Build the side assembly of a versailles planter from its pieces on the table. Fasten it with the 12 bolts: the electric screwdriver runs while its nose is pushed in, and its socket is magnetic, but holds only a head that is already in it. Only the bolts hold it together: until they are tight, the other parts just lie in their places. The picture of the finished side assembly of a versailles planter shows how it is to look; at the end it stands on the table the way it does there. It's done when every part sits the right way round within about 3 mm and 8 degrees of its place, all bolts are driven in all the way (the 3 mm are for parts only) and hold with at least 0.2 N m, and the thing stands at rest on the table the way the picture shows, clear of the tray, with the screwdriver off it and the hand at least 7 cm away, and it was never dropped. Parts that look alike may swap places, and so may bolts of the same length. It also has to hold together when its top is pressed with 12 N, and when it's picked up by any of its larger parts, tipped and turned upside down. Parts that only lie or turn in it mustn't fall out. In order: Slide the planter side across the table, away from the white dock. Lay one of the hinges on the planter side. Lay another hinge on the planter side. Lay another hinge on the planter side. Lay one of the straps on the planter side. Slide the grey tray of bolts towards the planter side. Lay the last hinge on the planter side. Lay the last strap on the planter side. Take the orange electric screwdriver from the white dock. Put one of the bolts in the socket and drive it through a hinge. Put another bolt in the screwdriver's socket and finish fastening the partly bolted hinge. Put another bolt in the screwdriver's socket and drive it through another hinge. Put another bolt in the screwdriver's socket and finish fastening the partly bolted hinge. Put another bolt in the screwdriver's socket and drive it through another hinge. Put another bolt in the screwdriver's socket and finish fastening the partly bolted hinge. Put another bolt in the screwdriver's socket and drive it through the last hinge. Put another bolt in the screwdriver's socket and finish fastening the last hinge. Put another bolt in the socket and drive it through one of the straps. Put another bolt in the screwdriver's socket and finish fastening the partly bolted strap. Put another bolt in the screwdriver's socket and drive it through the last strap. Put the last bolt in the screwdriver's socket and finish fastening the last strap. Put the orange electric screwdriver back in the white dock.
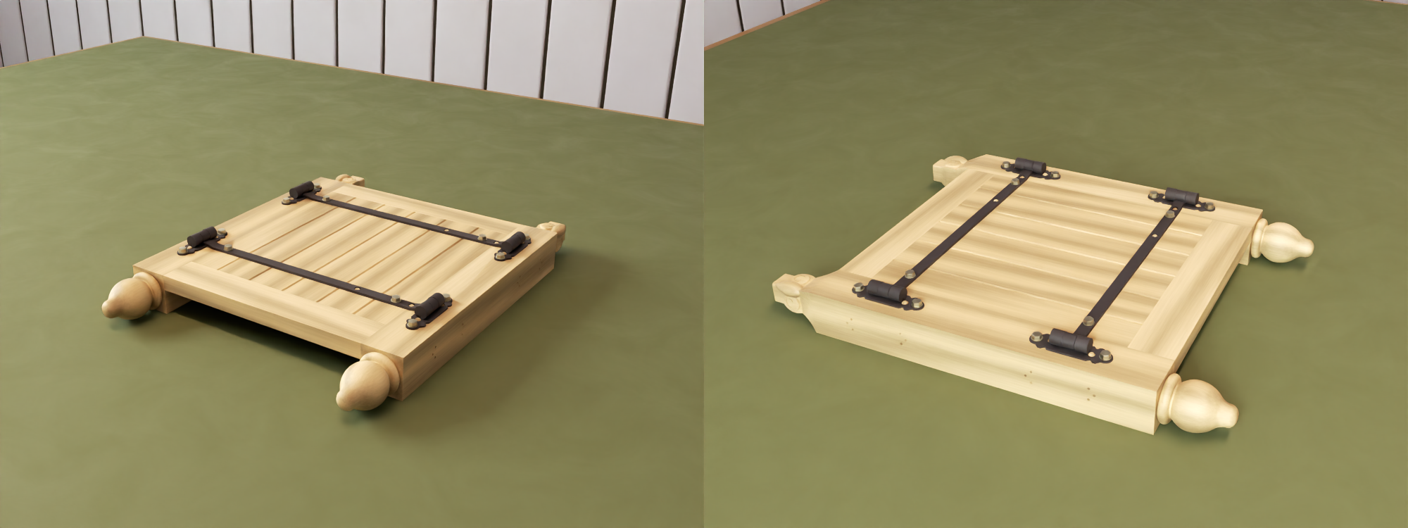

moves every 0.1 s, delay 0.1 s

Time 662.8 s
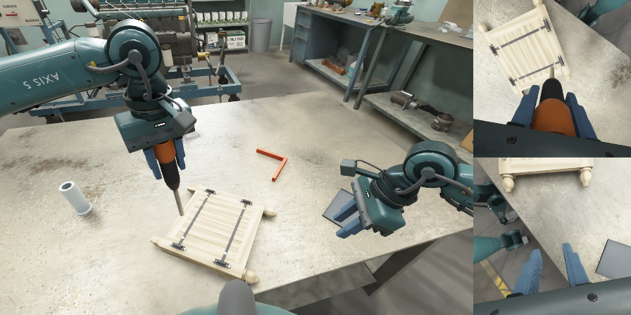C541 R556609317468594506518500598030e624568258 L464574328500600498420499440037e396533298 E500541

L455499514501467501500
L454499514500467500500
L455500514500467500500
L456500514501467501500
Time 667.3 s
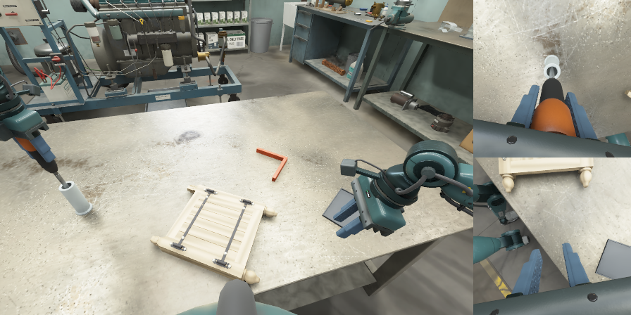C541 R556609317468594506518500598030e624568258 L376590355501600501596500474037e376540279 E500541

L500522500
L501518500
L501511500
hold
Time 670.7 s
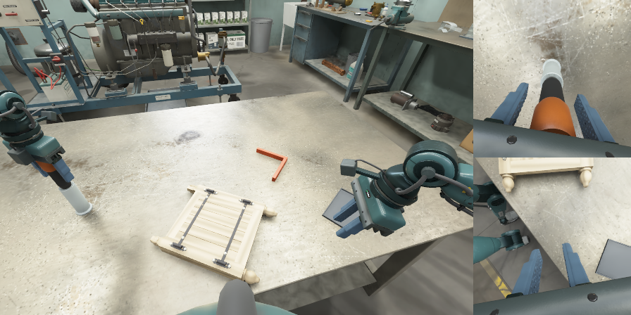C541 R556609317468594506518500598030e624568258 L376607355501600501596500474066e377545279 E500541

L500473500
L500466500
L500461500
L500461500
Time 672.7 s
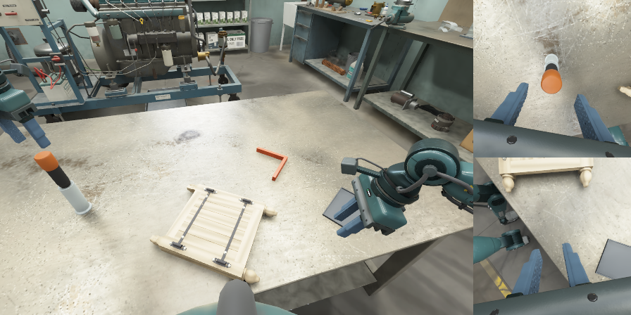C541 R556608317468594506518500598030e624567258 L376579355501600501596500474066e377534280 E500541

hold
hold
hold
hold
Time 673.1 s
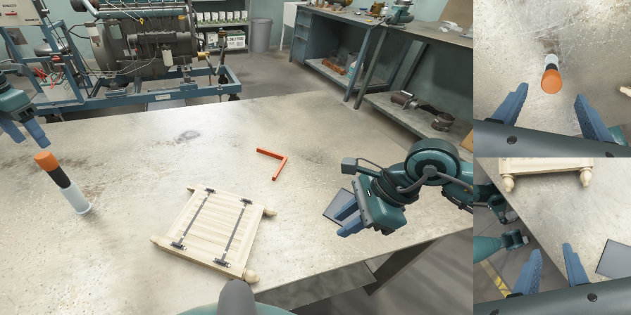C541 R556608317468594506518500598030e624567258 L376579355501600501596500474066e377534280 E500541

done
